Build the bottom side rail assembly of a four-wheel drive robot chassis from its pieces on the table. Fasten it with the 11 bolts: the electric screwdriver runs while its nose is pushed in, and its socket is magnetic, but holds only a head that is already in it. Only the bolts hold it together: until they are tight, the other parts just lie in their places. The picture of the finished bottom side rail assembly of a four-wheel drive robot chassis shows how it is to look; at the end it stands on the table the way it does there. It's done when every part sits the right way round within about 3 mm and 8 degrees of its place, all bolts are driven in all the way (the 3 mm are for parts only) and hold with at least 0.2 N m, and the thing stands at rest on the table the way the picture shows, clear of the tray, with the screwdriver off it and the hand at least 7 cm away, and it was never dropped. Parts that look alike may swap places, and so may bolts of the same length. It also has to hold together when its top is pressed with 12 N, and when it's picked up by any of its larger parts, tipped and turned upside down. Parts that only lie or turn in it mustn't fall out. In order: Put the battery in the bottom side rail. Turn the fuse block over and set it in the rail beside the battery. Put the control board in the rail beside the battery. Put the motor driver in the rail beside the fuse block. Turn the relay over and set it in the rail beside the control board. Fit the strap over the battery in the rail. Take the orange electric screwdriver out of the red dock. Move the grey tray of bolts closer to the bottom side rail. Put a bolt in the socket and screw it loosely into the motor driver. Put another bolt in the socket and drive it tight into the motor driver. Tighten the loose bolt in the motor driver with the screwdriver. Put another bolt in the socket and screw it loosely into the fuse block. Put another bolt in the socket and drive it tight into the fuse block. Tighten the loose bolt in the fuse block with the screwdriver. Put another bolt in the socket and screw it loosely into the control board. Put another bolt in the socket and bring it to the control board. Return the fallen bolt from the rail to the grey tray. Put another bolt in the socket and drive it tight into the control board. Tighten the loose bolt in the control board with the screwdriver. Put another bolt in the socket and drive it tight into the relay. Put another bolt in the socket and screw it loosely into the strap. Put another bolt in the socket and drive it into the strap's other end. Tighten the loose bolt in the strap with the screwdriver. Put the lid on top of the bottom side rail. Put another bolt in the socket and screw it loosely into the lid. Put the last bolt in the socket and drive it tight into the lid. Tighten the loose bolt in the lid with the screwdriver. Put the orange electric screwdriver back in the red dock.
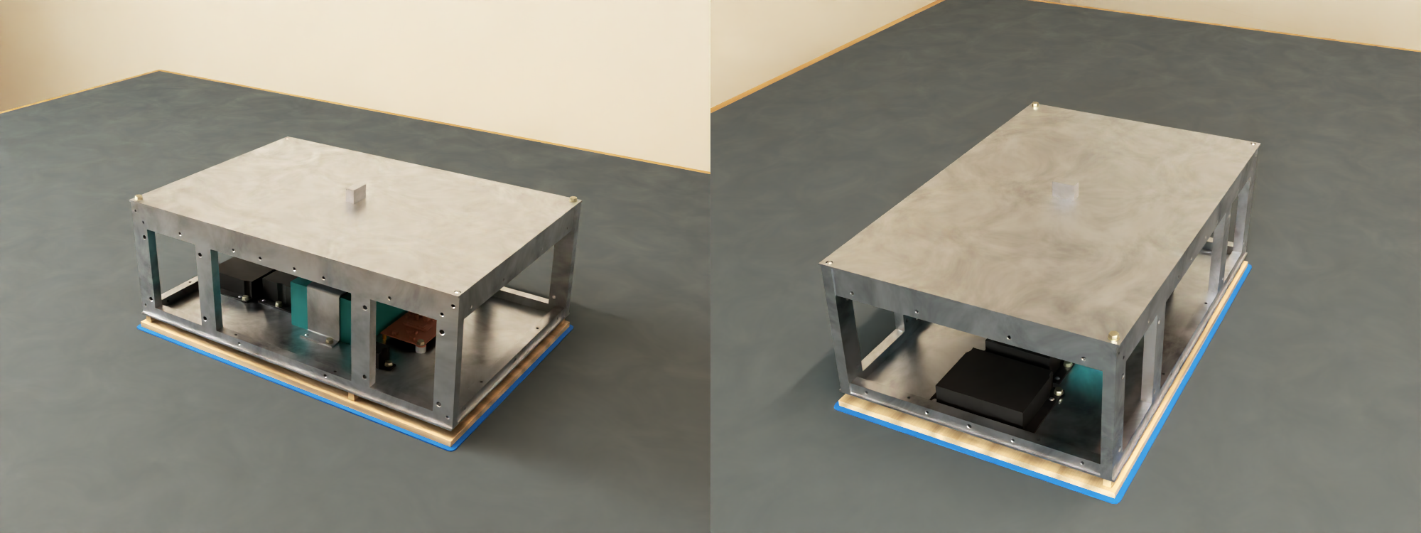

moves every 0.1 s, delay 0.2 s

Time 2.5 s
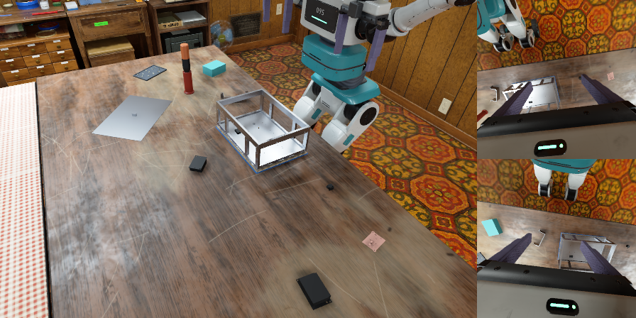C540 R533603570499600501545501411128e512568635 L584601488500600500545500411128e655554502

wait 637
R500501500 L500501500
Re497496501 Le502495497
Le503492495
Re494492502 Le504490495
Re494493502 Le503491495
Re495491502 Le503490495
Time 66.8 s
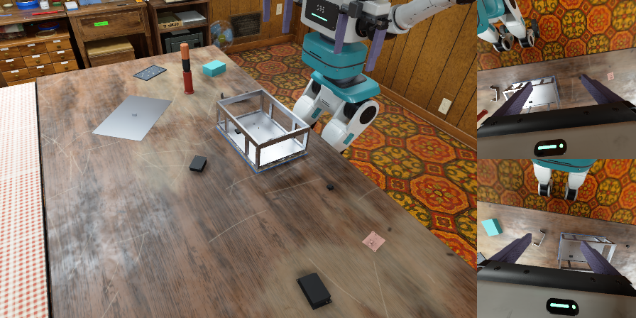C540 R533604570499600501545502411128e511566635 L584602488500600500545500410128e656551500

R500500500 Le503491495
L500500500
Re497495501 L500499500e501494497
R500499500
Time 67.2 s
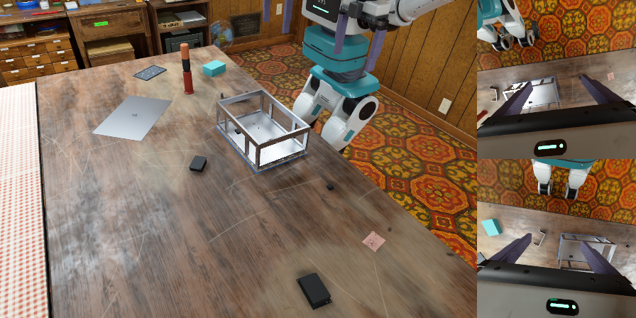C540 R533604570499600501545501411128e509563636 L584602488500600500545500411128e656548499

hold
hold
hold
hold
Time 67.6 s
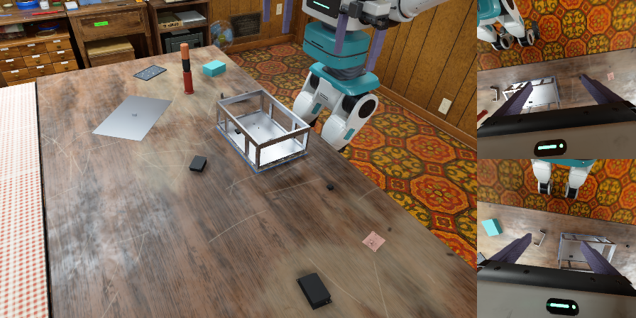C540 R533604570499600501545501411128e508562636 L584602488500600500545500411128e657546498

hold
R500500500
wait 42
L500502498
L499504495499500501500
L497507492498500503500
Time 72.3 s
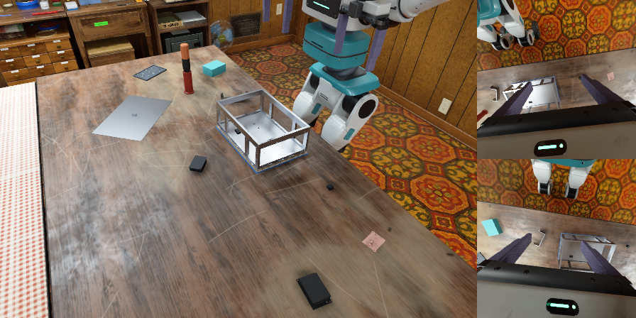C540 R533603570499600501545501411128e508562636 L584601488500600500545500411128e657546498

L496510488497500504500e506508497
L494513485496501505500
L492516482495501506500e508513496
L490519480495502508500
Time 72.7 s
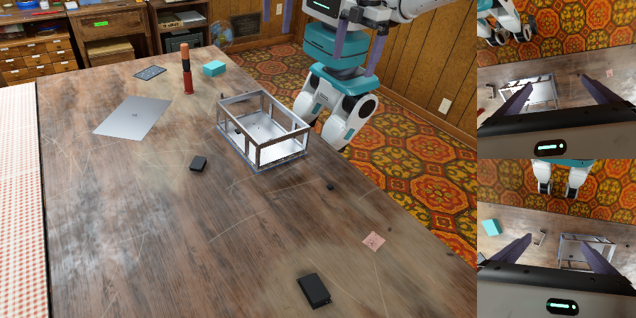C540 R533603570499600501545501411128e508562636 L582605484495600497545499410128e658549497

L487522479494503509500e509519494
L484524478492504510500
L480524480491506511500
L474525483491508512500
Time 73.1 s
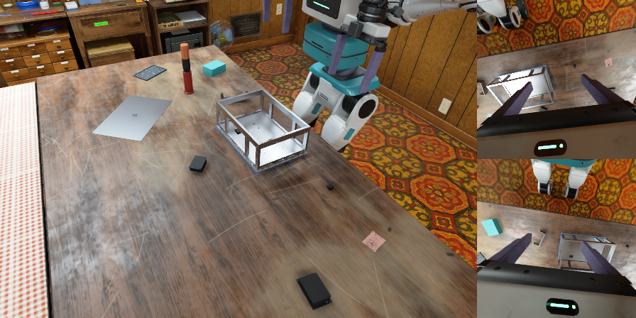C540 R533603570499600501545501411128e508562636 L577614475483598489542497409128e661556494

L468525486490510513500
L462523493489513514500
L455519502488516516500e498532491
L447515513488518518500e494537490
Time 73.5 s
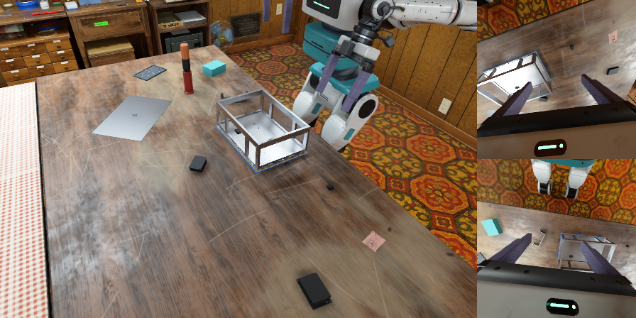C540 R533603570499600501545501411128e508562636 L565625468463591479530491405128e664569490

L439507525488521520500
L436495534489520524500
L441480536493515527500
L452468530500509528500
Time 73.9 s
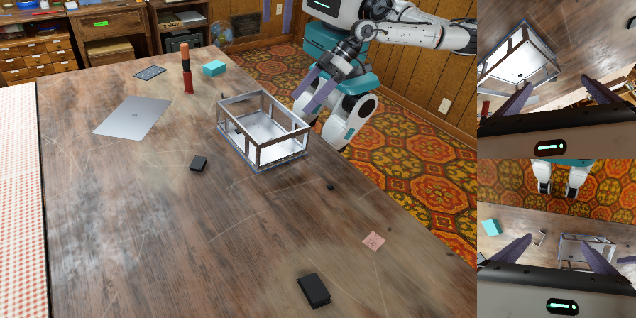C540 R533604570499600501545501411128e508561636 L541630475434573480506478403128e661584486

L464459520508505528500
L475453512512503528500
L483447508511504527500
L487440510504509526500
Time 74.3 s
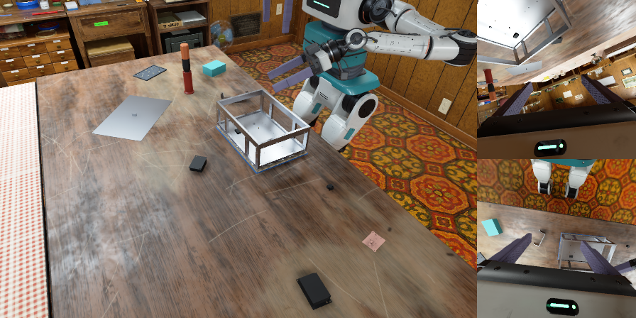C540 R533603570499600501545501411128e508561636 L522616487409540491503484401128e658591485

L491439513491513525500
L494446517478514522500
L497456522471513518500
Re501502500 L499465527469513516500
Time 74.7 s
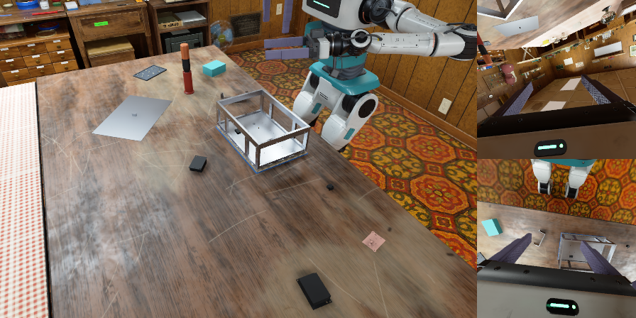C540 R533603570499600501545501411128e508561636 L517591492400505506493480402128e660587486

L500476534469515514500e491509496
Re502503499 L501490542470517510500
L502501549470519507500e484500494
Re501503500 L503518555471521503500e482495494
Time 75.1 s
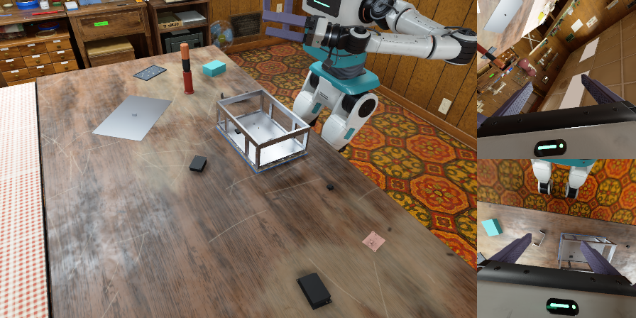C540 R533603570499600501545501411128e508561636 L517578505405490529484436425128e657590485

L505525554471523501500
L509540557467526497500
L511546547467524495500e475489494
Re500500500 L512552530469519493500
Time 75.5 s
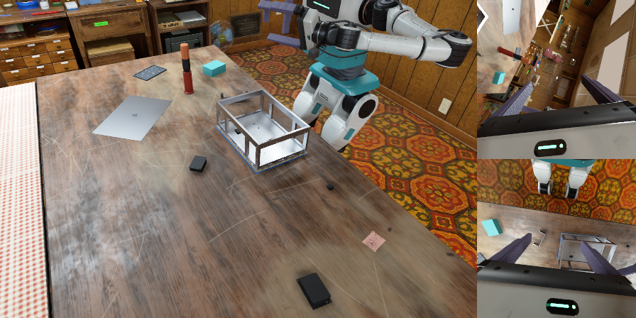C540 R533603570499600501545501411128e508562636 L520589530422509562467410472128e647590481

L513553516470516492500e480487497
Re501503500 L513552503470513490500
L512546492469511491500e483480499
L512545481470509490500
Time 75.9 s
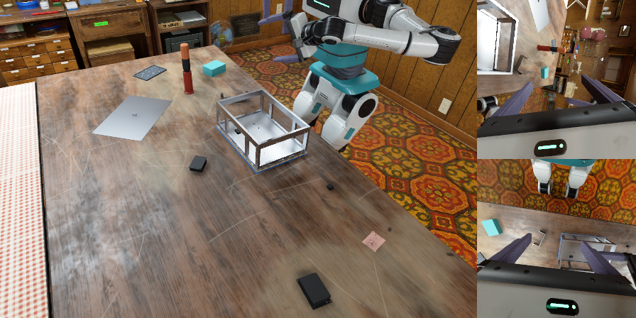C540 R533603570499600501545501411128e508561636 L525611538442547567456413524128e638586480

L510536472471507491500e485479501
L510533466472504490500
L508523461473502491500e489483502
L508517459475501492500
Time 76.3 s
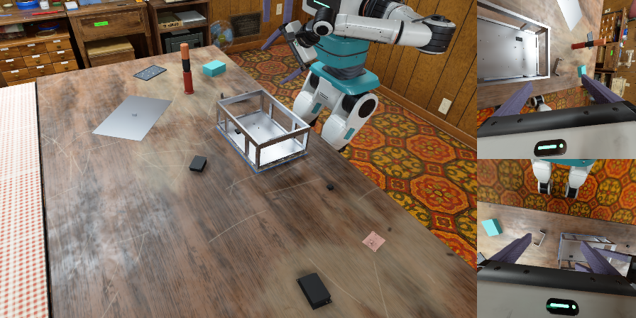C540 R533604570499600501545502411128e508561636 L529627529456576547451435558128e633580480

L507512459476500493500e492484503
L506507460478499494500
L505501463481498495500
L505498467484498496500e495488503
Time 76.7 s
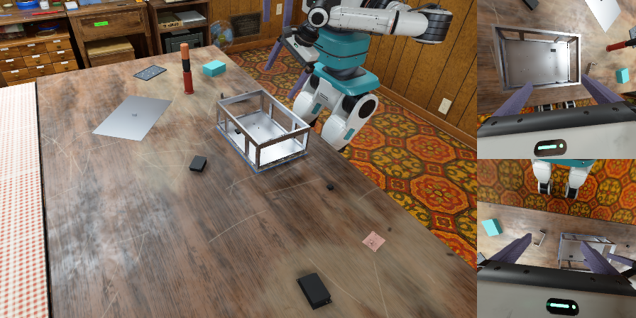C540 R533604570499600501545502411128e508562636 L532633511466593516446467577128e629573481

L504497472486498497500
L503496477489498498500
L503497483492499498500
L501497489494499498500
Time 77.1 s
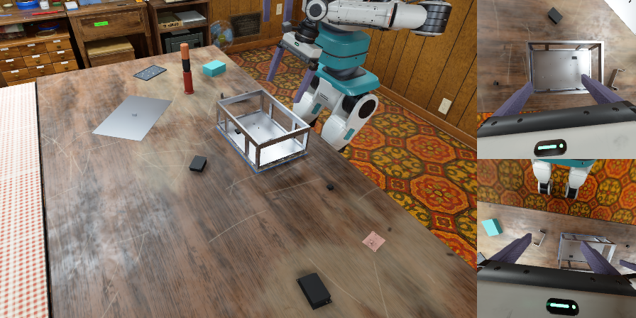C540 R533603570499600501545501411128e508562636 L534632496472595492442490581128e627568482

L501498495
hold
hold
hold
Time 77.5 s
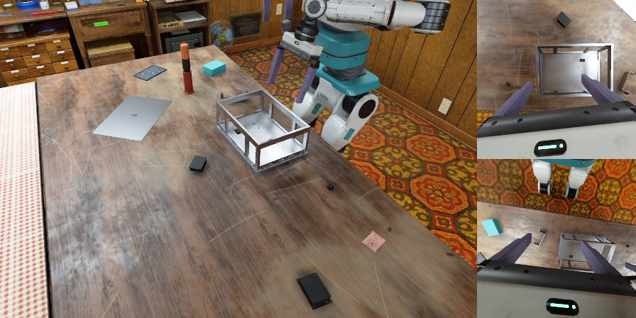C540 R533603570499600501545501411128e508562636 L535631493473595486441495581128e626567482

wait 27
R500501501 L500500499
R497503504500501500500e498498506 L501500498499501500500
R494506508500503500500e496495512 L504501497499502500500
R489511514500506500500e495492522 L507500494499504500500
R484516520500509500497e493493530 L510500491498506499500
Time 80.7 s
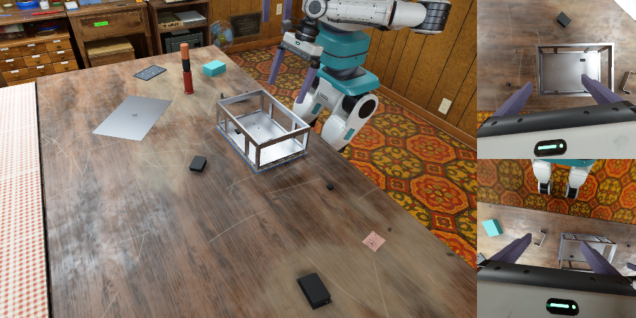C540 R532605571499600501543502410128e507561639 L536631493473595486442496582128e627568482

R478521525500511500500 L514500488498508499500
R474524529500513500495 L517500485497510499500
R473526531500514500505e489514538 L521500482496512498500
R473525532500513500500 L523500481496513498500
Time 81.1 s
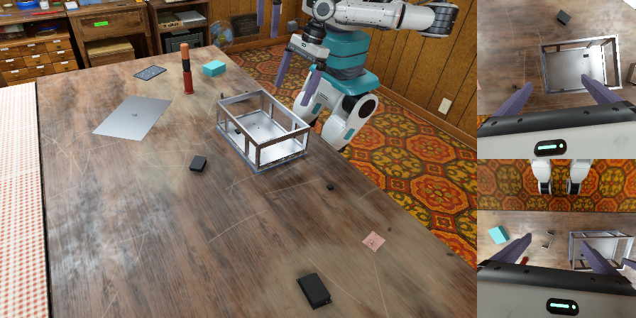C540 R524612580499600501530501405128e505560649 L540631488472595486451498587128e631570482

R474524532501513500500 L525500480496514498500
R476524531501514500496 L524500480496514498500
R476524531500514500500 L521500481496512498500
R475524533500513500495 L518500483497510498500
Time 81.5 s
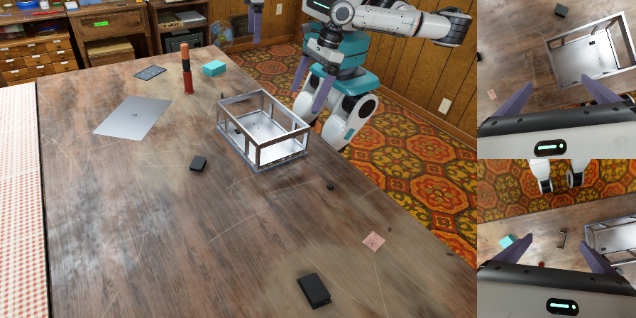C540 R513623594499600501510501401123e501567666 L550631480472595486469505595128e643576482

R475525533501513500500 L514500487497508498500
R475525531501513500500e505511532 L511500491498506498500
R475525531500514500500 L507500494499504499500
R475524531500514500496 L504500496499502499500
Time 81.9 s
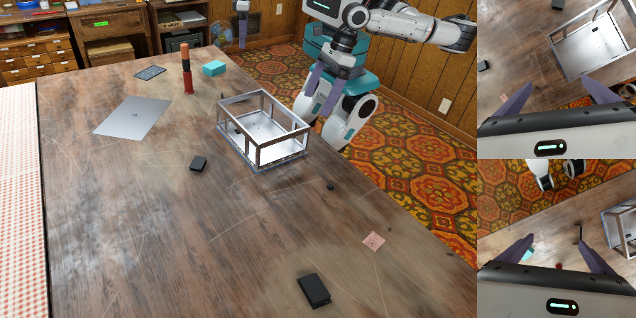C540 R502634608500600501490501401118e501574681 L558631474472595486484510598128e650581483

R474525530501513500500
R473524530501513501500
R474524531500514501500 L500500500500500500500
R476524533500514500500
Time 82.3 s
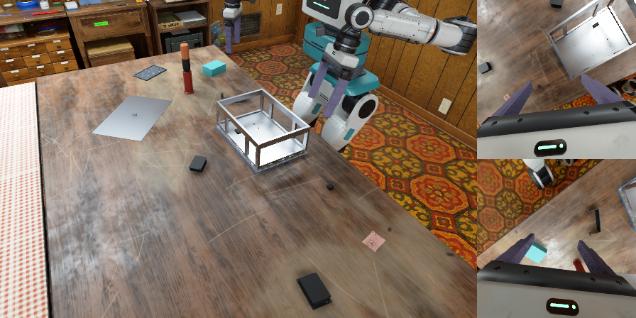C540 R491645621500600501470502405114e504580694 L559631472473595486487511599128e652582483

R476524533500513500500
R475525532500513501500
R474525530500513501500e508505514
R476523529500513500500
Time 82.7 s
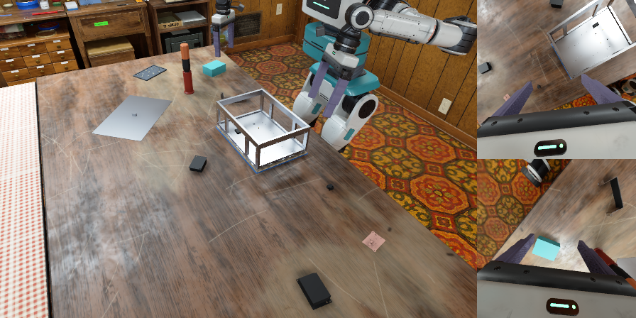C540 R479657637500600501449501414114e509586706 L559631472473595486487511599128e652582483

R479520526500512500500
R483518522501510500500
R488511514501506501500 L500500500
R493507508500503501500
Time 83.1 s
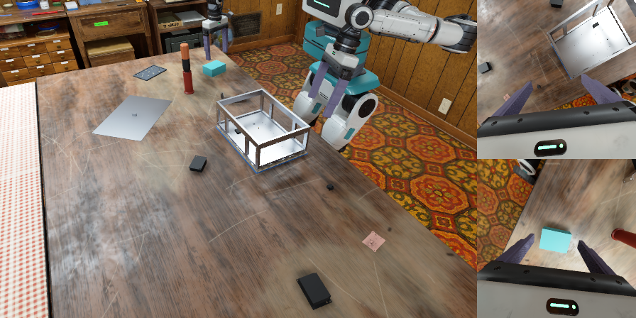C540 R470666649501600501434502425114e512588710 L559631472473595486487511599128e652581483

R496503503
hold
hold
hold
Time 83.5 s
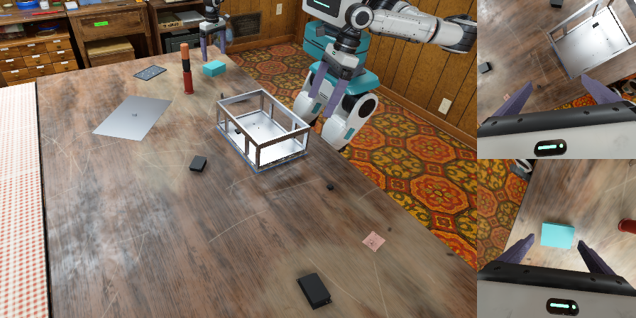C540 R467668651501600501432501427114e512589710 L559631472473595486487511599128e652581483

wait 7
R500502500500501500500
R500506500
R500513500
R499523500
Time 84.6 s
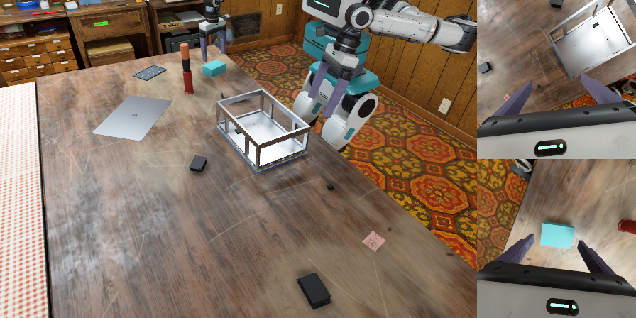C540 R468669651500600501432501427114e512589710 L559631472473595486487511599128e652581483

R499527499
R500526500
R501521501
R500515501
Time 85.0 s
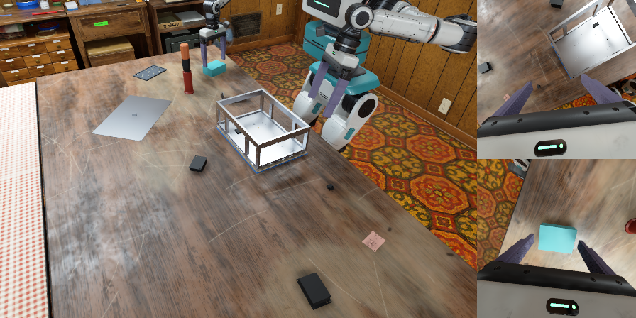C540 R467677650501600501432501427114e511592709 L559631472473595486487511599128e652581483

R499510500
R499507500
R500506500
hold
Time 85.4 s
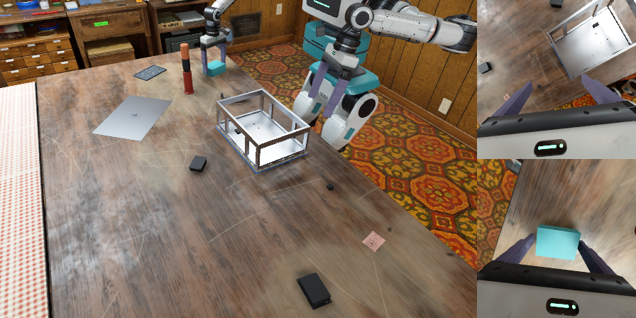C540 R467684651501600501432501427114e511594708 L559631472473595486487511599128e652581483

hold
R500499500501500500460
R500500500501500500460
R500500500500500500460
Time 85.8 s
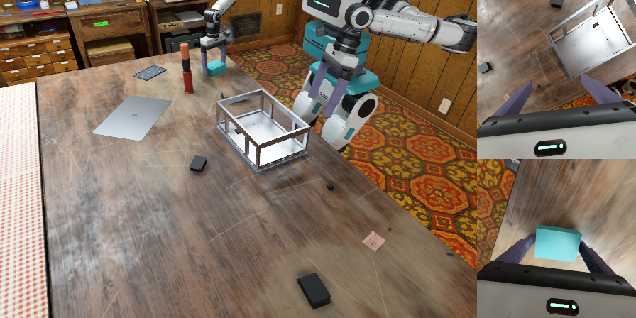C540 R467686651501600501432501427114e511594708 L559631472473595486487511599128e652581483

hold
hold
hold
R500500500500500500460
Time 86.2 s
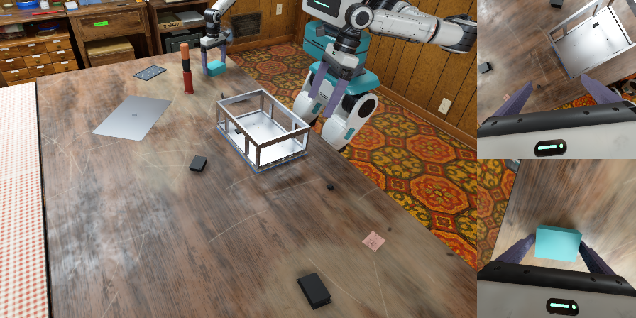C540 R467685651501600502432502427114e511594707 L559631472473595486487511599128e652581483

R500500500500500500490
R500500500500500500490
R500500500500500500490
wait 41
R500498500
R500493500
R499484499
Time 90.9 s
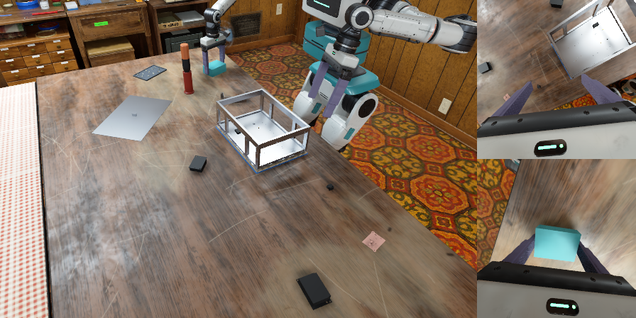C540 R467685651500600502432501427098e511594707 L559631472473595486487511599128e652581483

R499473498
R500464499
R500455500
R501450500
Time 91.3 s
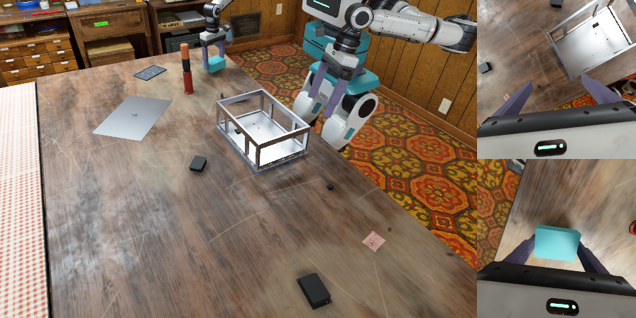C540 R467675650500600502432501427098e511591709 L559631472473595486487511599128e652581483

R501449501e503483504
R501450501 Le500500500
R500451500e500485500
R500452500 Le500503500
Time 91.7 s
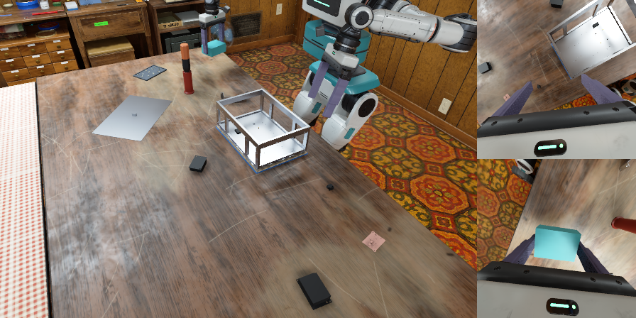C540 R467656651500600501432501427098e513587711 L559631472473595486487511599128e652580483

R499450500e498484496
R500454500 Le500504500
R500456499e498484494
R501466500
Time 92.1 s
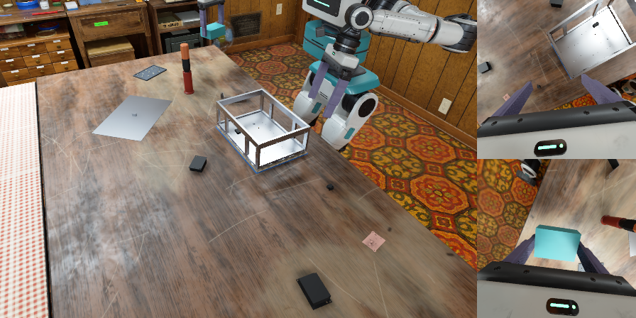C540 R467635651500600501432501427098e512581710 L559631472473595486487511599128e652580483

R500475499
R500488500
hold
R500498500
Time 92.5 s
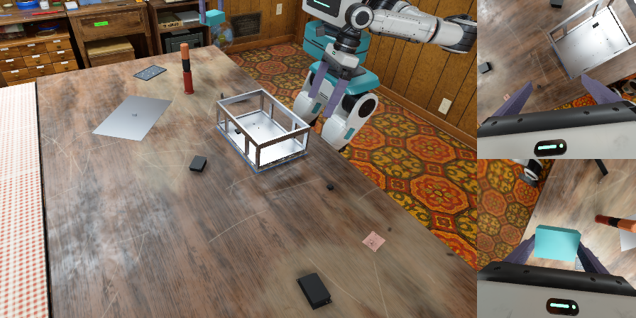C540 R467622651500600502432501427098e512576708 L559631472473595486487511599128e652581483

R500499500
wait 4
B500500502
R500499497 L503500499 B499500507
R499499492500499500500 L508500497500499500500 B497500514
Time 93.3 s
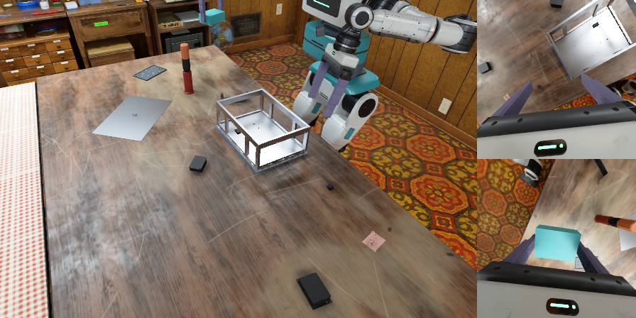C540 R467622651500600502432502427098e511576708 L559631472473595486487511599128e652581483

R498498486500497500500 L513500495500497500500 B495500522
R498498484500497500500 L517500494500497500500 B494500529
R498499483500497501500 L517500495500497500500 B493500536
R498499483500497501500 L517500496500497500500 B491500543
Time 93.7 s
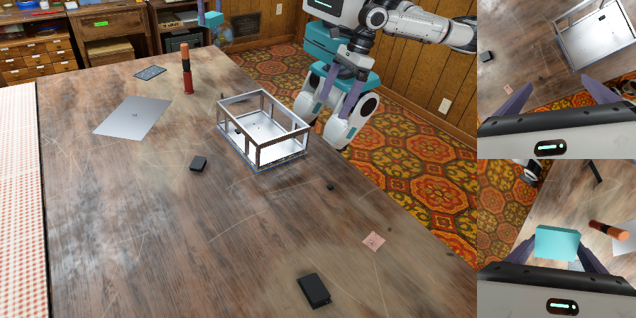C540 R466622640501600502437502422098e508575702 L572631469474595484479511597128e661582486

R499498484500497500500 L517500497500497500500 B490499549
R500498485500497500500 L516500498500497500500 B489499554
R500499486500497501500 L514500499500497500500 B488499560
R502499486500497501500 L514500499500497500500 B487499565
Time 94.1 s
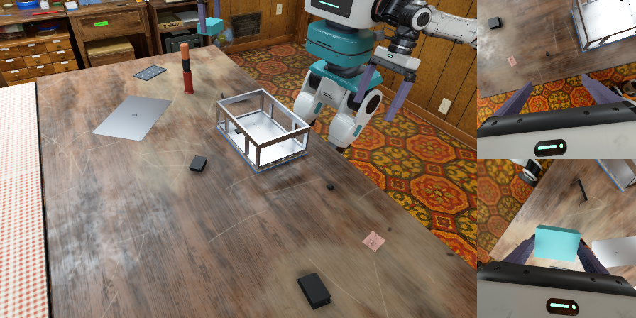C540 R468622615500600502452502412098e499574683 L603631466477595479462511592128e685586498

R503498487500498500500 L515500499500497500500 B486499569
R503499489499498500500 L513500500 B485499573
R503499490499498500500 L510500501500498500500 B484499576
R503499492500498500500 L509500502 B484499579
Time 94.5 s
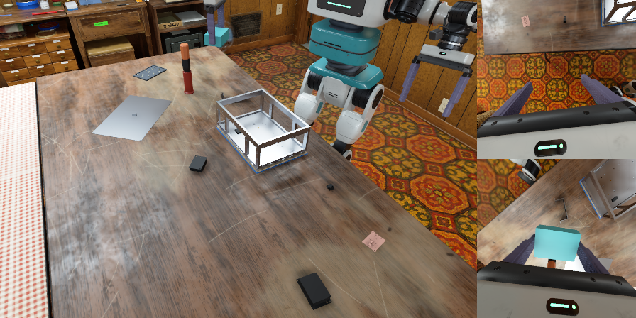C540 R478622583500600502475502403098e492574658 L644631471482595474441511580128e715590521

R503499493 L508500503 B484499581
R503499494500499501500 L506500502500499499500 B484499583
R503499496 L505500502 B483499584
R502498498499499500500 L503500502501499500500 B483499584
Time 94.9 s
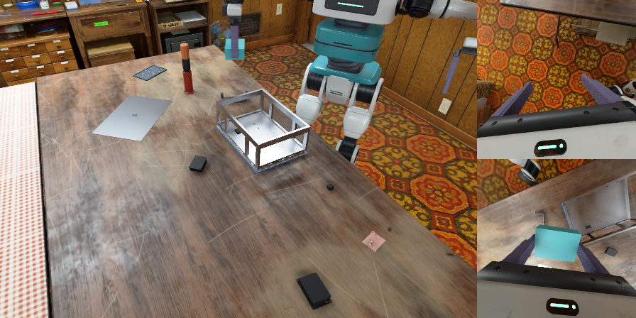C540 R498622552499600502501502400098e493574628 L688631488490595470423511562128e742592554

B483499583
B483498582
R498500501 L499500499 B484498580
R497499503500501500500 L497500499 B485499578
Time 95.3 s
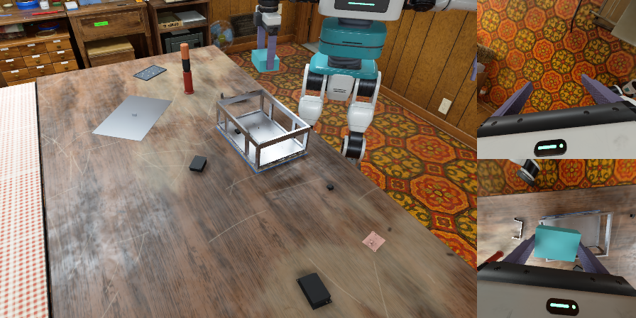C540 R525622528499600501527502404098e501573600 L725631516498595469409510540128e760593594

R496499503 L496500497500501500500 B485499575
R496499504500501500500 L496500496 B485499572
R494499505 L496500495500501499500 B486499568
R492499505500502500500 L494500493500502499500 B488500563
